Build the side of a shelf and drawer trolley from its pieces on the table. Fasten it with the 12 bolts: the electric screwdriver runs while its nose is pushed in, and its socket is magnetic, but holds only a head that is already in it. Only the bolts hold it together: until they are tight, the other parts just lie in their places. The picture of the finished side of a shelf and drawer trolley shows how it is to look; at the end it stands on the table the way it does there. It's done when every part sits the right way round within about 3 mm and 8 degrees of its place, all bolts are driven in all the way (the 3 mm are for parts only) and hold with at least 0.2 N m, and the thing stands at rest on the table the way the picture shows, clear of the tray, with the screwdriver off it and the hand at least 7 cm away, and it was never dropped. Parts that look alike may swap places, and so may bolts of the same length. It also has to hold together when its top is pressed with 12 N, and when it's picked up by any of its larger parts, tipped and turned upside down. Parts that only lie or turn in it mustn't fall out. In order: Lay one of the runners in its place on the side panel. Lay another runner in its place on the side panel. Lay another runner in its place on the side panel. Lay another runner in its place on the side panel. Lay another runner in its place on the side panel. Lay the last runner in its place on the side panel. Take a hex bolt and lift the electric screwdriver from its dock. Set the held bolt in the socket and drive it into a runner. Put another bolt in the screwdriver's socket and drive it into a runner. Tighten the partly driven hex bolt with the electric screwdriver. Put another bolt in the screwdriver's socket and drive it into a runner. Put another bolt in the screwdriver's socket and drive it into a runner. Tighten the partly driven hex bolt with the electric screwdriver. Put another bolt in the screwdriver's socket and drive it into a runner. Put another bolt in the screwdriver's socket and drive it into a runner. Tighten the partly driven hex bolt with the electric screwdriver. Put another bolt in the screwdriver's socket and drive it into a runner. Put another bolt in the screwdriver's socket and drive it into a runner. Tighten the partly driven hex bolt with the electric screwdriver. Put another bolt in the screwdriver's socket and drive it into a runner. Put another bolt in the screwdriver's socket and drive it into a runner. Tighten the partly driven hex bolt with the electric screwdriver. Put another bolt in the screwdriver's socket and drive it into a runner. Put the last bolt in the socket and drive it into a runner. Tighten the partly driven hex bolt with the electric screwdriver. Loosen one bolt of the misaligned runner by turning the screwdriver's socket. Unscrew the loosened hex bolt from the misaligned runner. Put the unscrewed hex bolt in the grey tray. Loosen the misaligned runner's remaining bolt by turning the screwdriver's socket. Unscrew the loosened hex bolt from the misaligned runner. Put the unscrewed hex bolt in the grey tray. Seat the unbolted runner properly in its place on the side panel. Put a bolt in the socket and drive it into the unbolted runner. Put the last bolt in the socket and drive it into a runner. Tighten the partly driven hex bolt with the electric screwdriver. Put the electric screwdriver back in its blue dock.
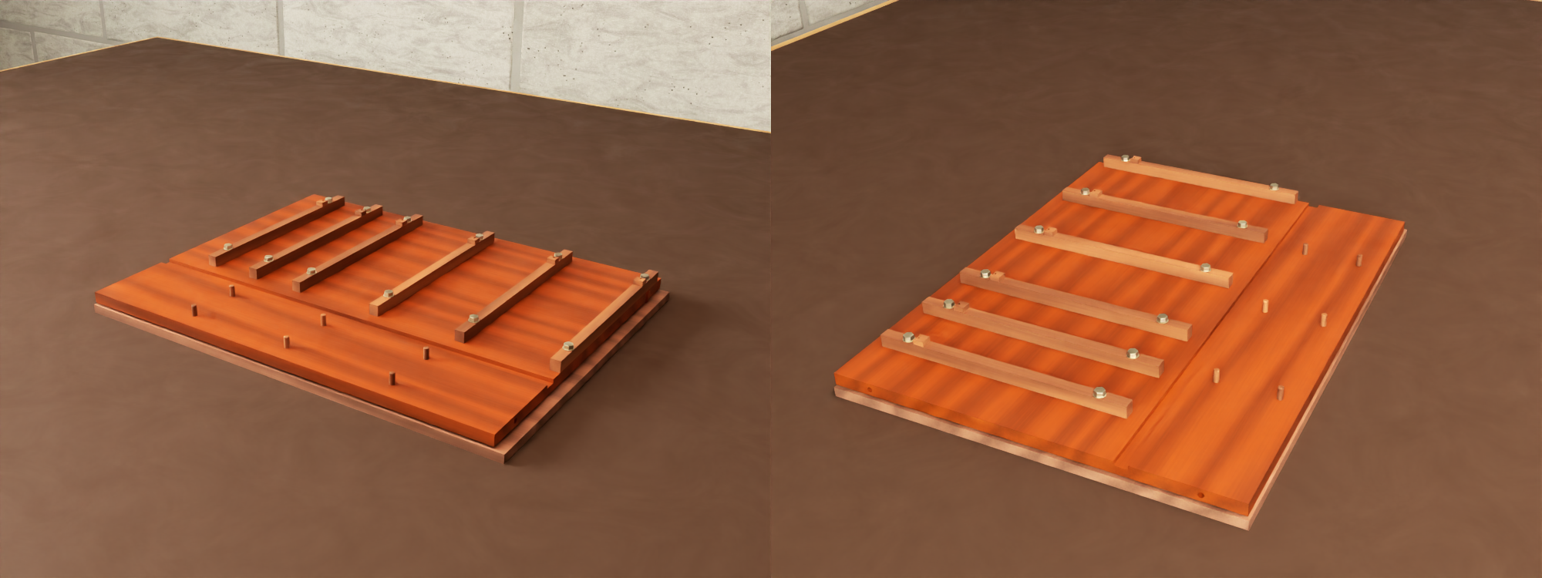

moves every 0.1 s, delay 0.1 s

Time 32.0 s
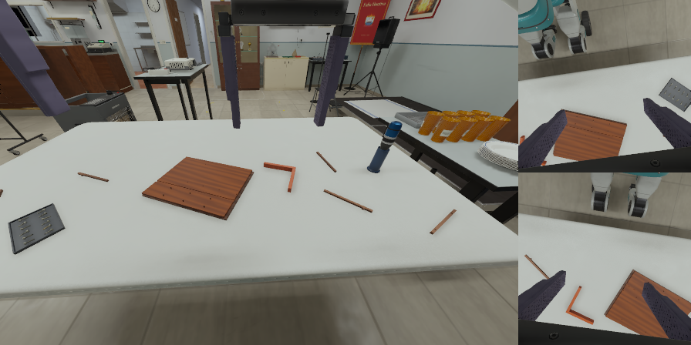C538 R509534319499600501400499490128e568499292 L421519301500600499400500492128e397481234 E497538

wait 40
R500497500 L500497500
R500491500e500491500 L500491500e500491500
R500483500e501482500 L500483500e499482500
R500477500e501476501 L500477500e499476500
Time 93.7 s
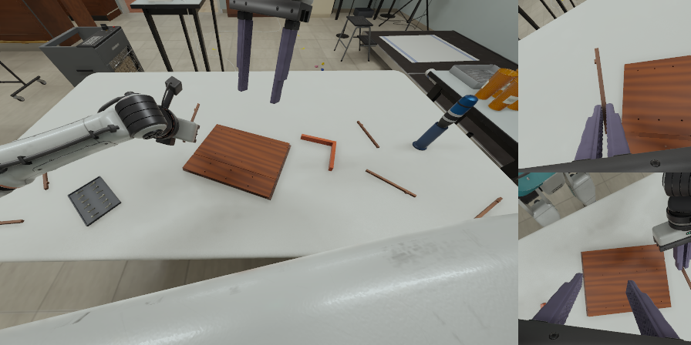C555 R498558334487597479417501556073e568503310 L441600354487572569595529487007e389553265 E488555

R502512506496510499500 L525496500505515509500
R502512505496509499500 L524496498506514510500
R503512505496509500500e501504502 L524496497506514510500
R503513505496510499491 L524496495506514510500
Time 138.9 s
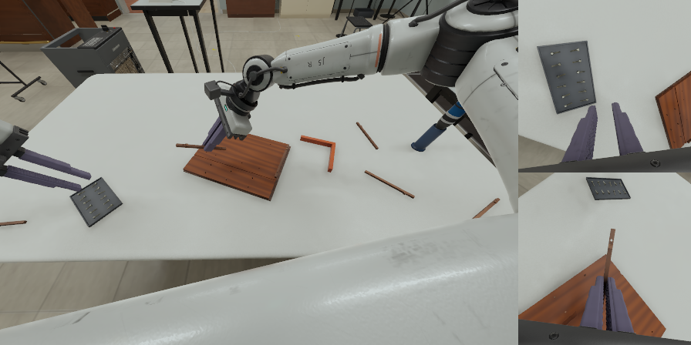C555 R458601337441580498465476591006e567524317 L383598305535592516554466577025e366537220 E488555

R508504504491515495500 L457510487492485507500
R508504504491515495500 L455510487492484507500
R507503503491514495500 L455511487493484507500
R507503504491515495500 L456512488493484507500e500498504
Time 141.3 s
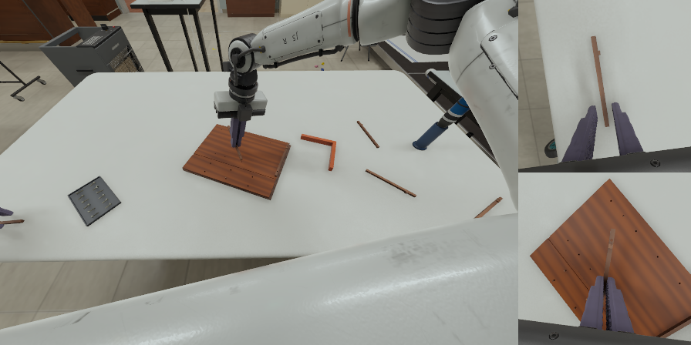C555 R477609351482598499592517536006e552514314 L324619287499600500488500599025e367539227 E488555

R507503504497517496500e498507501
R507503504498517495500e497507501
R507503503499517495500
R508503503499518495500
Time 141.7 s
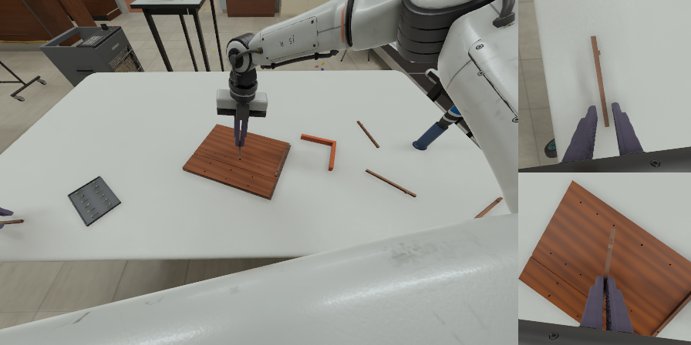C555 R481610353488599499599512510006e550516314 L324618287499600499488500599025e367539227 E488555

R508502504499518495500e495503500
R507502504499517495500
R506505503499515496500
R506511502500512497500e496508502
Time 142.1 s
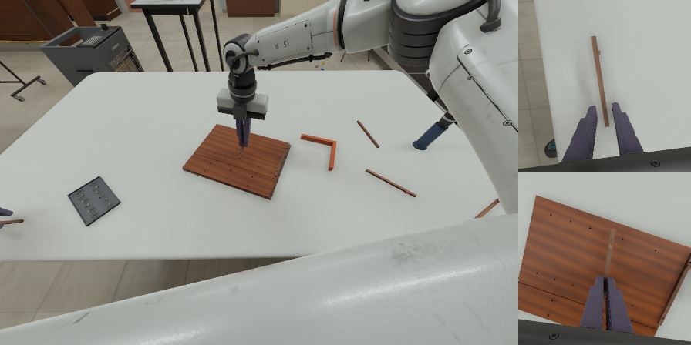C555 R485611355496600500598504482006e548517314 L324618287499600499488500599025e367539227 E488555

R505518501500509497500e499515504
R503519501500505499500
R500516500
R500509499500500500500
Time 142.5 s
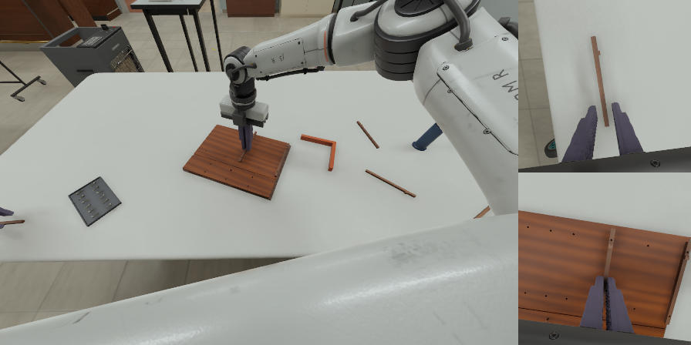C555 R487618356499600500595500468006e547522315 L324619287499600500488500599025e367539227 E488555

hold
hold
hold
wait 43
R500501500 L500502500
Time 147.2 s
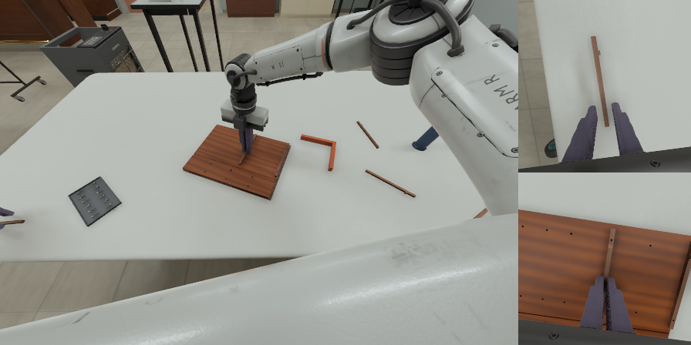C555 R487621356499600500595500468006e546524316 L324619287499600499488500599025e367539227 E488555

R500502501 L499505500
R500503501 L499508500
R500503500 L499508500
L499506501500500501474
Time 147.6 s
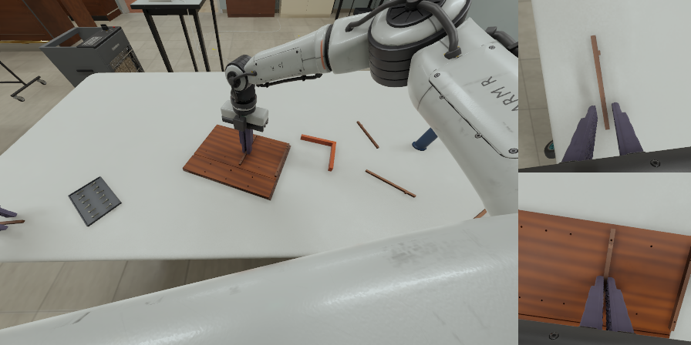C555 R487622356499600500595500468006e546524316 L324622287500600499488501599025e368540228 E488555

R500502500 L500503501
L501501500500500500500
hold
hold
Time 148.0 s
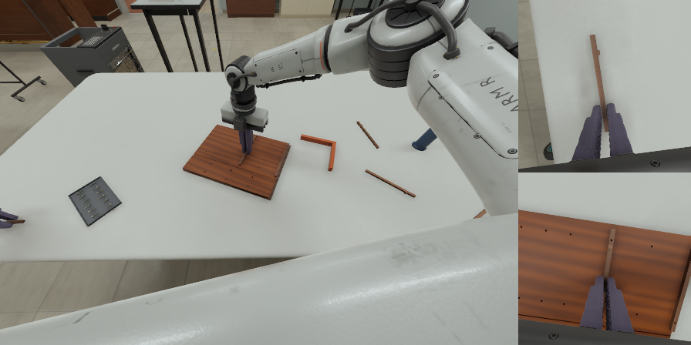C555 R487622356500600500595500468006e546524316 L324623287499600500488500599007e368540228 E488555

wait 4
L500498500
L500495500
L500493500
L500493500
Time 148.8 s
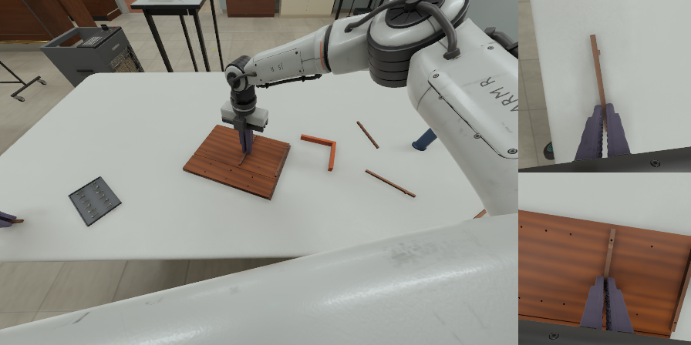C555 R487622356500600500595500468006e546524316 L324622287499600500488500599007e367540228 E488555

hold
L500499500
hold
hold
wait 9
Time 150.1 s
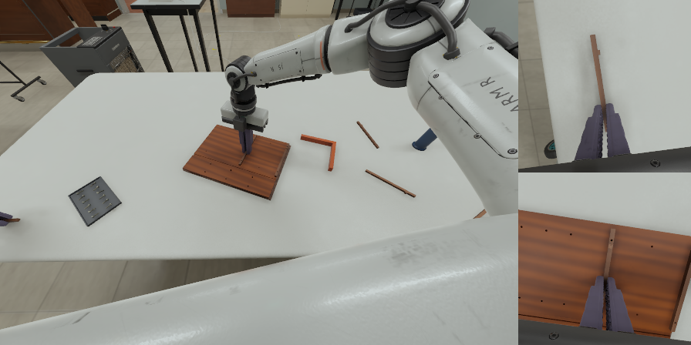C555 R487622356499600500595501468006e546524316 L324620287499600500488500599007e367539227 E488555

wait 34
R500502500500500500514
L500495500
L499487500
L504477501501501499500
L511468503501503497500
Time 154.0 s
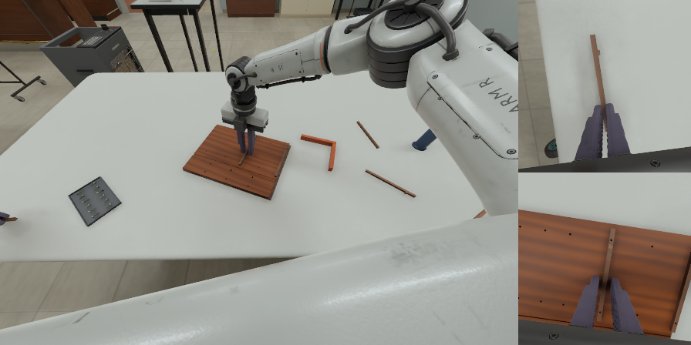C555 R487622356499600499595500468020e546525316 L324617287499600500488500599007e367538226 E488555

L525471506502506494500
L541483510503510491500
L550491513505512488500
L552495513506513487500
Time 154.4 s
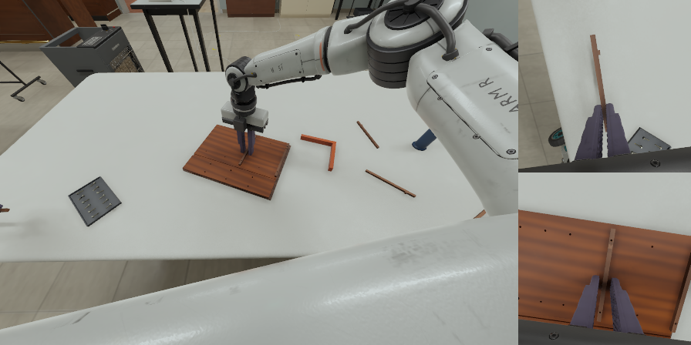C555 R487622356499600500595500468020e546525316 L335606290507600503497497600007e367536222 E488555

R500495500 L554496513507513487500
R500487500 L555495514508512488500e499499493
R499477499500499500500e504489498 L554495514508512488500
R497468497500498501504 L553497514509512488500e500501498
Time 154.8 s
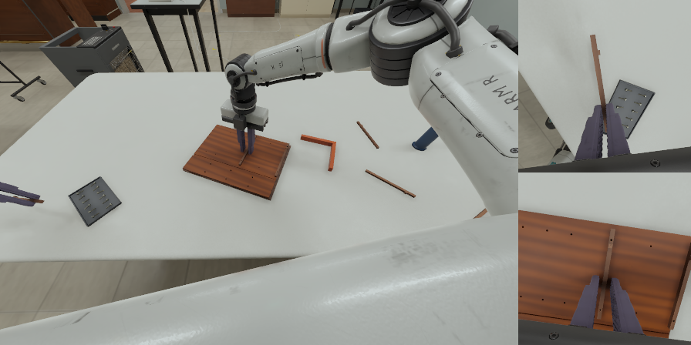C555 R487620356499600500595500468020e547523315 L358604296526596511515485598007e366537218 E488555

R490469493500494503500e508485497 L553497513509512488500
R480473489501489507500 L553494513510512489500e500500498
R478482486501487507500 L553495513511511489500
R481484488502488507500 L553493513511511489500
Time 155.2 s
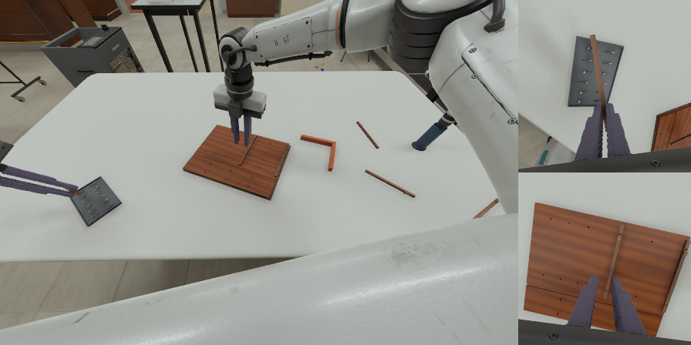C555 R482607353494600500597506478024e550517315 L381601302543588517529468590007e366538217 E488555

R484487489502490506500 L553494513511511489500
R484487490502490506500 L552492515512510489500
R483488489502490506500 L552492514513509490500
R483487489502490507503 L553492513514509490500e501502507
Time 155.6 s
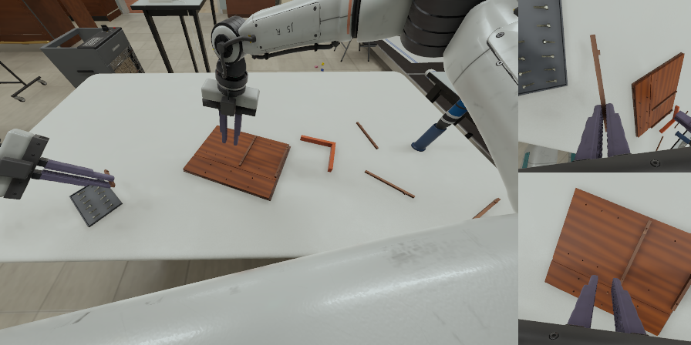C555 R474601347484599501599516495024e552514314 L404599308560577523537448577007e366540219 E488555

R484487490502490506500e505499498 L553492513514509490500
R483487490503490506500 L552494513514508490500e502507512
R483488489503491506500 L552494513514507490500
R483485490503491506503 L551492514515507491500
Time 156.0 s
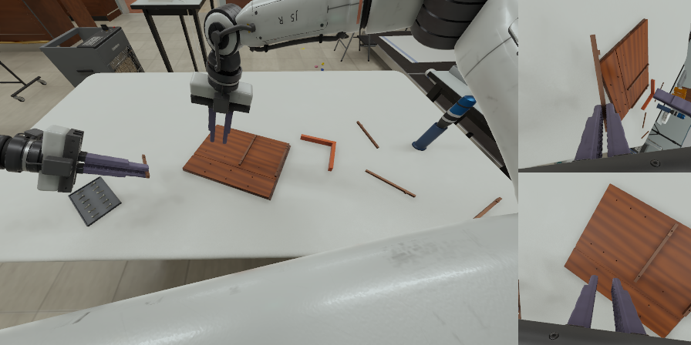C555 R466595342475597502596525511024e554512314 L427595314573562529537428559007e367542223 E488555

R484487490503490506497 L549494513514506492500
R484487490504490506500 L544493513513505492500e506524514
R485491490504492505500 L534494510511504494500
R486497492503494504500 L524496506508503495500e505521507
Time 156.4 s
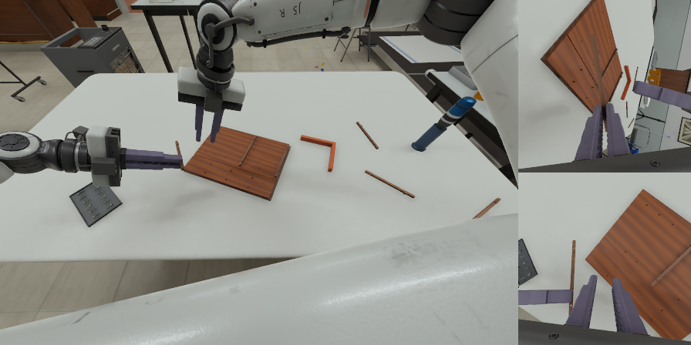C555 R458588337466594503591533526024e555511313 L448592320583545532532413538007e369549230 E488555

R487503494502495503500 L514497504505501497500
R489507495501496502500
R491507498501498502500
R493509499
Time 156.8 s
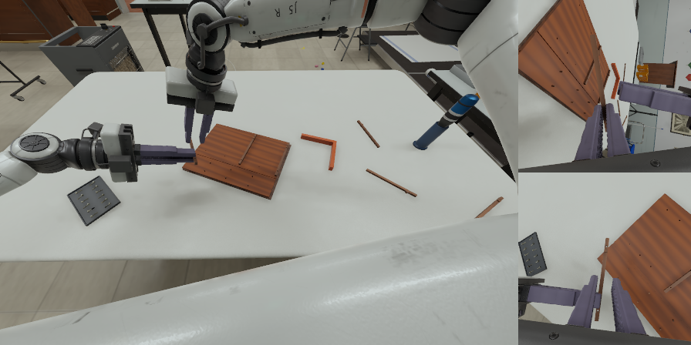C555 R453587334461592503587536535024e553511313 L455590322586539534529409530007e370554232 E488555

R496508500
hold
hold
hold
